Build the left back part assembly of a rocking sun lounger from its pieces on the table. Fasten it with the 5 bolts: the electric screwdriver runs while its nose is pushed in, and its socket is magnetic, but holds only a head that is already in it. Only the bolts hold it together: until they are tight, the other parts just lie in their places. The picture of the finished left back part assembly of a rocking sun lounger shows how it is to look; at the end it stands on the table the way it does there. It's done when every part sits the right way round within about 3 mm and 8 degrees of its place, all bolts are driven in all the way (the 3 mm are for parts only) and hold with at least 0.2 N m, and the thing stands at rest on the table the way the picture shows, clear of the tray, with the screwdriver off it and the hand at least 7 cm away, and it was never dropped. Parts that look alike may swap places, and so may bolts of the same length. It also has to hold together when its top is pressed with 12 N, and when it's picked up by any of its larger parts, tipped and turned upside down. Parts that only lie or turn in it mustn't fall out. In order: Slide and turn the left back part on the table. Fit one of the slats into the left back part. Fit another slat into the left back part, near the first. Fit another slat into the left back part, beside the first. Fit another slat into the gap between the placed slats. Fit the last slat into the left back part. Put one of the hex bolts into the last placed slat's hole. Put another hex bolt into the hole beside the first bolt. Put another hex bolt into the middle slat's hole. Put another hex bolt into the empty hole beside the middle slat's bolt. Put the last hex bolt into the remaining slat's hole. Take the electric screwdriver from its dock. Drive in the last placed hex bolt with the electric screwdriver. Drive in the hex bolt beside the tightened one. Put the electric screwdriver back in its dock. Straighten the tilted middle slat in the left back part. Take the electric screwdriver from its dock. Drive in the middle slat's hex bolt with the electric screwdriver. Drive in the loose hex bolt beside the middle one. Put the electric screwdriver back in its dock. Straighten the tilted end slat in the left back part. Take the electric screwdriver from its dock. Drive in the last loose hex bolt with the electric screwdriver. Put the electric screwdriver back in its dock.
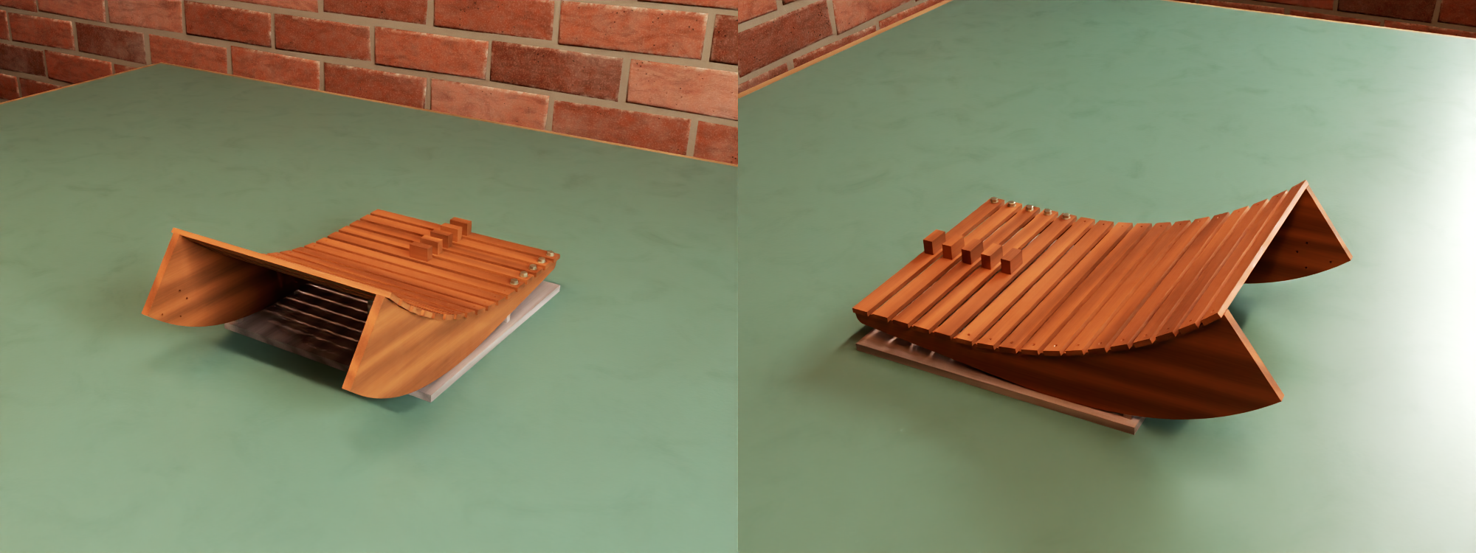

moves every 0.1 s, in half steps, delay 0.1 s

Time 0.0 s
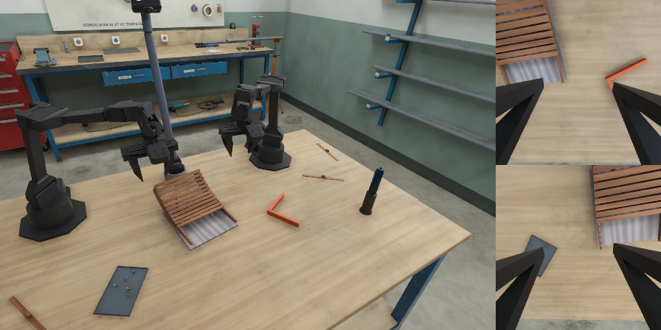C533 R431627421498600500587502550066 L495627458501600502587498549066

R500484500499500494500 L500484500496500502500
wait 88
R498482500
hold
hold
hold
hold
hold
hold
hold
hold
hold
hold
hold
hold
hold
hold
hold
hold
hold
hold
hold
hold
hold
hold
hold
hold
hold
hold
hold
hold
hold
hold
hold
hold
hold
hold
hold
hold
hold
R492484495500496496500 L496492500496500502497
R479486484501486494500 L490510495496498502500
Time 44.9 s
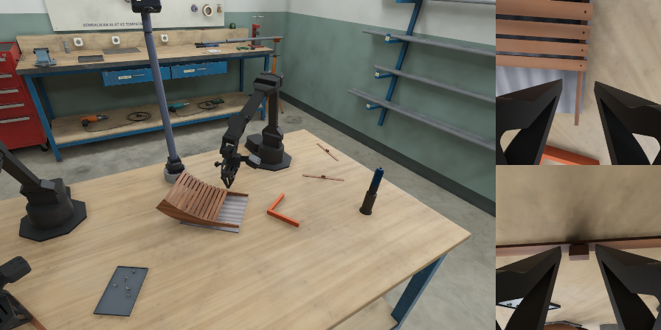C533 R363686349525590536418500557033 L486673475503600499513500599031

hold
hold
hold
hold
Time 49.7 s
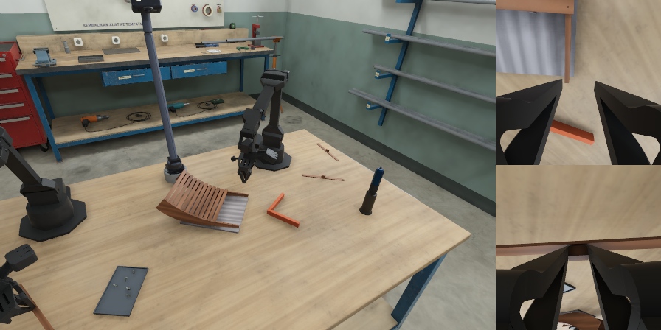C533 R375674350527591533426497567017 L508668478502600499512501599031

R651472513494534501500 L652492527496484502500
R651472519494534501500 L650490529496482500500
R650472527496534500500 L648488533496480500500
R650468535496532500500 L645488538498480500500
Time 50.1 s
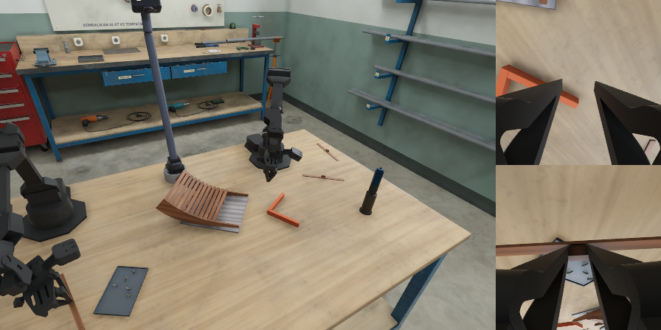C533 R397672354529592527441495581017 L531668483502600500504500600031

R645466542494530498500 L645486544498480500500
R640464552494528498500 L645486546498480500504
R639464560494528498500 L644480548496482498500
R637464566494526498500 L644482552496482498500
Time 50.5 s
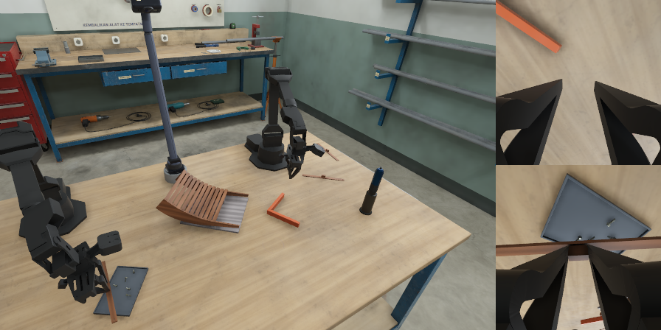C533 R415670361531592522455494589017 L551668489502600500495500600032

R634466572494526496500 L639488568498482498497
R630468577494526496500 L634496580498482500500
R627472583495526494500 L625502593500484500500
R625474591493524493500 L614506604500484500500
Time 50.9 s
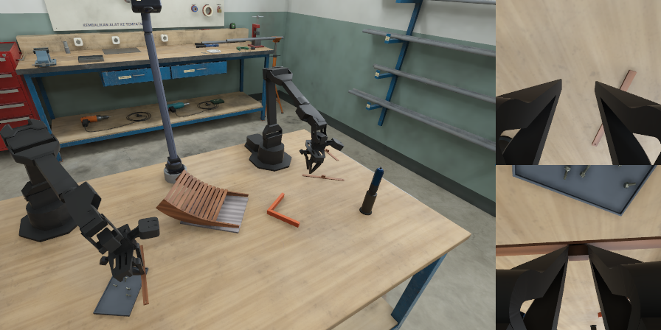C533 R437667374534593516472494596017 L575667501501600501486499599032

R620476598495522494500 L603510613500484500500
R616478602495520494500 L596508623500482498500
R607478607495520492500 L592506628500482496500
R601478611495520492500 L585502634500482496500
